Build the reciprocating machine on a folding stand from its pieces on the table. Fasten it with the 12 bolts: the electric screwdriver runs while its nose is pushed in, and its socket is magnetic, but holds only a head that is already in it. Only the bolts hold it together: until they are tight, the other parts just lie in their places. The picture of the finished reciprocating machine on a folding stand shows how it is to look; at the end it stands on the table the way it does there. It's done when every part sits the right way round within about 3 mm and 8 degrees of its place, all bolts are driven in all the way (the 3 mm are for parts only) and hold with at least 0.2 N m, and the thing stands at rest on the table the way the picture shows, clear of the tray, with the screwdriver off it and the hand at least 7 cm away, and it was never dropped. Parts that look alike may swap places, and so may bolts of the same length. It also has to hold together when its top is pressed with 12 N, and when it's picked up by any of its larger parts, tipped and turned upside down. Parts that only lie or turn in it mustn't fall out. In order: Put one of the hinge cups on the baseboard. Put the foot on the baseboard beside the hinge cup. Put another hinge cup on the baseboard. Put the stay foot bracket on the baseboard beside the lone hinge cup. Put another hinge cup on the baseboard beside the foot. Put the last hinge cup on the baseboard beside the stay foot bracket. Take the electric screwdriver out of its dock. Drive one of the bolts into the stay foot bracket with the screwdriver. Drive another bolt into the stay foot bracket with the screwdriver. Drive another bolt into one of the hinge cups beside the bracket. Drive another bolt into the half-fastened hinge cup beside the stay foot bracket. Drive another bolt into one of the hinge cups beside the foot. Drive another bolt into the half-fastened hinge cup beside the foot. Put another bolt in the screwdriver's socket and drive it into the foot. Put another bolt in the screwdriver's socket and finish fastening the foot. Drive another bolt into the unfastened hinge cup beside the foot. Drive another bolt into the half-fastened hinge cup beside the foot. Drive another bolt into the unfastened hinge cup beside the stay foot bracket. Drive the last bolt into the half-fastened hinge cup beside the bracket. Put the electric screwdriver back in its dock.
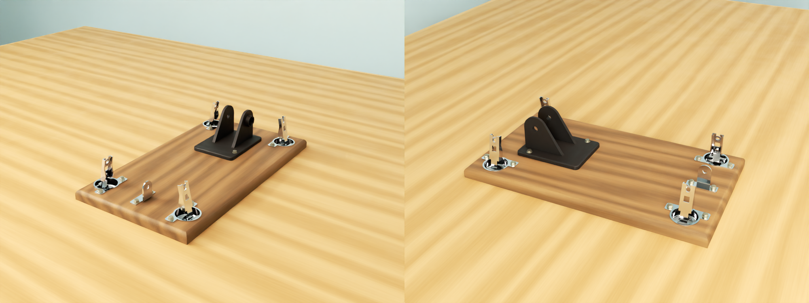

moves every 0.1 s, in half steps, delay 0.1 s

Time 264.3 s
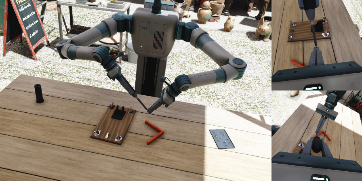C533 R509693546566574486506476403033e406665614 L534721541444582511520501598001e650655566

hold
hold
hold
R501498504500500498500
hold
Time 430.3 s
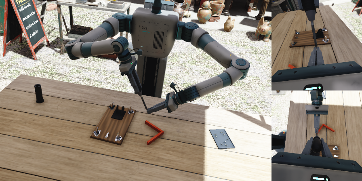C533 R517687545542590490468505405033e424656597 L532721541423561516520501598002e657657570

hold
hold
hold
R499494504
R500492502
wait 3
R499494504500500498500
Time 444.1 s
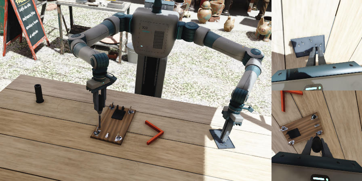C533 R466701517500600500430500428033e428646593 L636737508488598483514485402009e684650593

hold
hold
hold
hold
hold
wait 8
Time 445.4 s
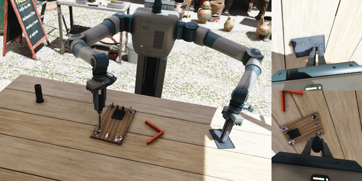C533 R466701517500600500430500428033e428646593 L636737508488598483514485402009e684650593

hold
hold
hold
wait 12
R497498504 L499500504500506500500
R497502504 L499506504500518500500
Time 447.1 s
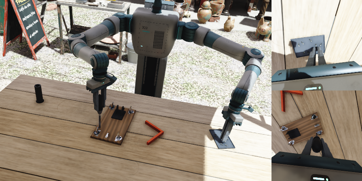C533 R466701517500600500430500428033e428646593 L636737508488598483514485402009e684650593

R496506501 L499512504498522500500
R498508502 L498516502
R498508502 L500516502
R500508502 L500514502500504500500
R500508502
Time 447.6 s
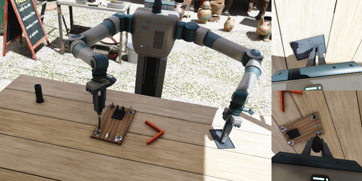C533 R466703517500600500430500428033e428647593 L636741509487598484504484401009e684652593

R499506504 L499504504
R497504504
hold
hold
hold
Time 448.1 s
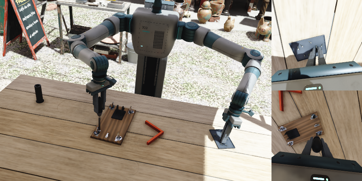C533 R466704517500600500430500428033e428647593 L636741509486598484504484401009e683652593

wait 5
R499498504 L498498502500500498503
R502500502 L498498502500500498503
R502502502502500500500 L499500506500500500495
R501502504 L498500512504500501500
R499502504 L499500514510500502500
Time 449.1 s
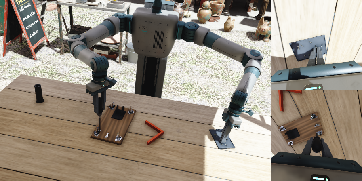C533 R466705517500600500430500428033e429648593 L636742509487598484504485401003e683652593

R497500506 L499502514522500500500
R493500503 L498502512531500500500
hold
R496500499 L497500506516500501495
R500500500500500500500
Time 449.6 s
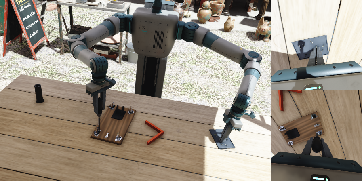C533 R466705517500600501430501428033e429648593 L636742510487599498504499400002e679653587

R504500503
R501500504
hold
hold
hold
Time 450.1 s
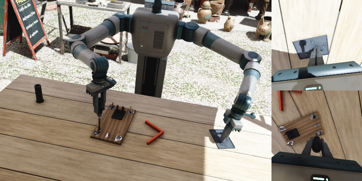C533 R466705517500600500430500428033e429648593 L636742511486599500504500400002e678653587

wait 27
R499502504 L498492502
R499504504 L496484501
R499508504 L491468502500494500500e497484493
R497510504 L485454505502488500500
L471448511506478501500
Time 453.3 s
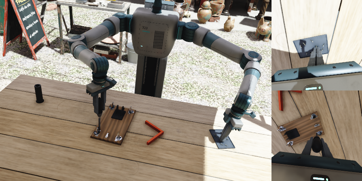C533 R466706517500600500430500428033e429648593 L635739511486599499506500400002e679651587

R497508504 L457446514509468504500
L446452516513460505500
R499510504 L438456516515456505500
L431466519516454503500
L425472520516452503500
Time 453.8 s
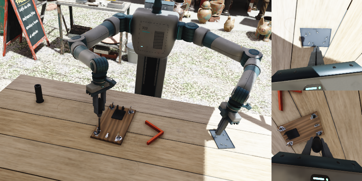C533 R466706517500600500430500428033e429649593 L626730513483599503531508405002e677648585

L422480523518452503500
L424486526518452503500e474494475
R500508502 L424488526518452501500
L422490525518452501500
R500508502 L424490524518452501500
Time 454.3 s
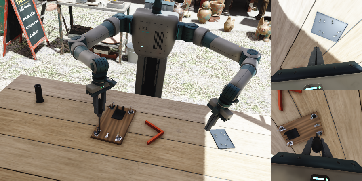C533 R466706517500600500430500428033e429649593 L611727518480598508560519422002e673647581

L422490525518452501500
R500508502 L422490523518452500500
R500510502 L422490523518454500500
L422490522518454500500
L422490522518454500500
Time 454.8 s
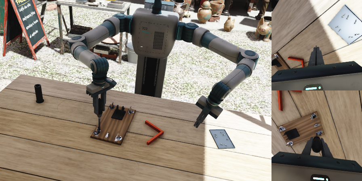C533 R466706517500600500430500428033e429649593 L596726522476596513581527448002e668647577

L422490522521452498500e461496472
R499508504 L424492524521454498500
L422492523521454498500
R499510504 L420492523521454498500
L419490521521454496500
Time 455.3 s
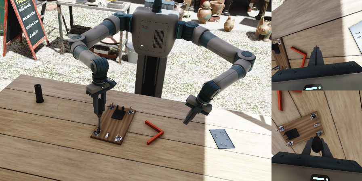C533 R466707517500600500430500428033e429648593 L581724526473594518593531480002e661647572

L419490521521454496500e453496468
L419490521522454494500
R500508502 L420490523522454494500
L420490523522454494500
L422492523522454494500
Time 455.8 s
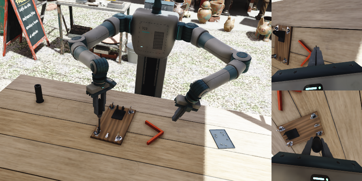C533 R466707517500600500430500428033e429649593 L565723530470593523595527514002e652646566

R499508504 L422492523524456494500
L422492522524456494500
L422492522524456492500
L422492523524456492500
L424490524524456492500e445494477
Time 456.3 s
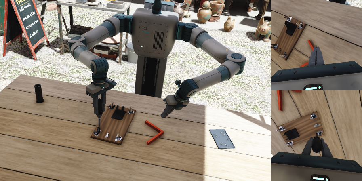C533 R466707517500600500430500428033e429650593 L550722534467590528587518546002e643646562

L424490522524456492500
L425490520522458490500
L429492521522460490500
L439492519518468491500
L455494514513476494500
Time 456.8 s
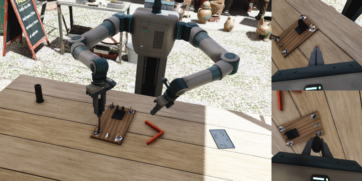C533 R466707517500600500430500428033e429649593 L536720538464588532572504570002e633645558

L474496509509484498500
hold
L495498503
hold
R500500502
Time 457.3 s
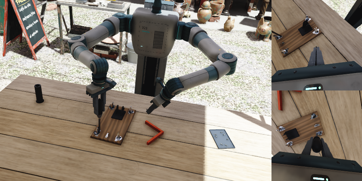C533 R466707517500600500431500428033e429649593 L533720539463587533566500575002e631645558

R500496502
R500494502
hold
hold
hold
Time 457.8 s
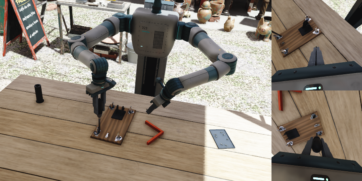C533 R466706517500600500430500428033e429649593 L533720539463587533567500575002e631645558

hold
hold
hold
hold
hold
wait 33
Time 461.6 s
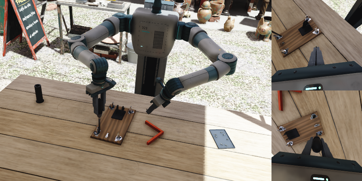C533 R466706517500600500430500428033e429649593 L533720539463587533567500575002e631645558

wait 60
R501500506496500501500
R504500513491500502500
R506500524483500505500
R508502534476500506500
R510504541470500508500
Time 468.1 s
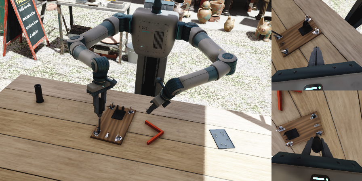C533 R467706519498600495430495428033e424650596 L533720539463587533567500575002e631645558

R510506543468500508500
R510508543468500508500
R510510543468500508500
R510510543468500508500
R510510543468500508500
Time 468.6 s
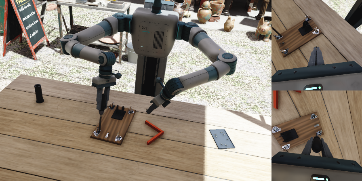C533 R469708526492596472431474432033e413653605 L533720539463587533567500575002e631645558

R509504538472500507500
R508494534478500506500
R510472533487500506500
R512446533491500502500
R519428536494498497500
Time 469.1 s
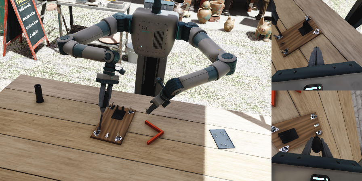C533 R470707533488589456433460437033e408655610 L533720539463587533567500575002e631645558

R528420542494494489500
R542426547494488478500
R555434552492484470500
R564448557491480464500
R569462562489480461500
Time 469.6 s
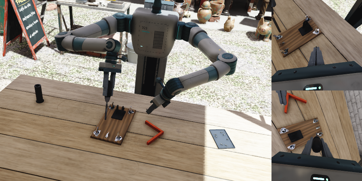C533 R477694541501588452433465435033e403652615 L533720539463587533567500575002e631645558

R573474565487478461500
R574482568488478459500
R576486568488476459500
R578490568490478459500
R580496562490478459500
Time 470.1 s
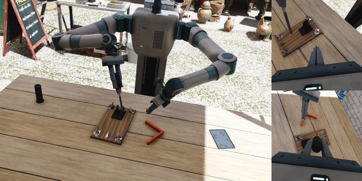C533 R491690553530579447435477428033e397659625 L533720539463587533567500575002e631645558

R583504555490478459500e483554546
R579514536490480466500
R570524518491484472500
R555526502
R538522495496494489500
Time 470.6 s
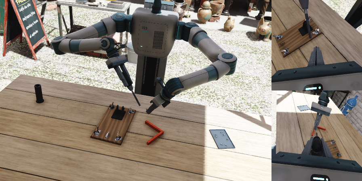C533 R506692561554566448441487421033e396669630 L533720539463587533566500575002e631645558

R524514494
hold
hold
L502496502
hold
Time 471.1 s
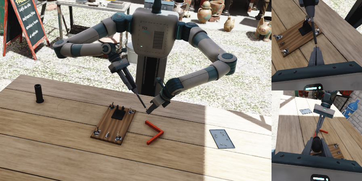C533 R510695560557564449442488420033e397672630 L533720539463587533567500575002e631645558

hold
hold
L500500502
hold
hold
L502498502
L502496502
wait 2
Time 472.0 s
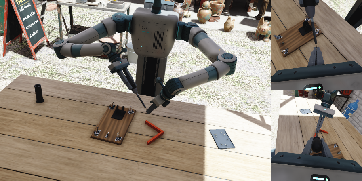C533 R510695560557564449442488420033e397672630 L533720539463587533567500575002e631645558

hold
hold
hold
L500500502
hold
hold
L502498502
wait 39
R502498500
R504502499
R505504497
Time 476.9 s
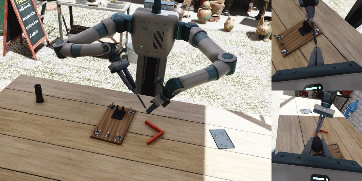C533 R510695560557564449442488420033e397672629 L533720539463587533567500575002e631645558

R507506495
R507502495
R507498497
R506494499
R504494499
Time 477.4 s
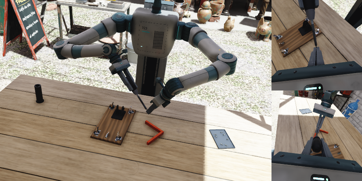C533 R511696559557564449442488420033e398673628 L533720539463587533567500575002e631645558

R504494499
R505492497
R510486492507500507500
R515476487515500517500
R517476487517500520500
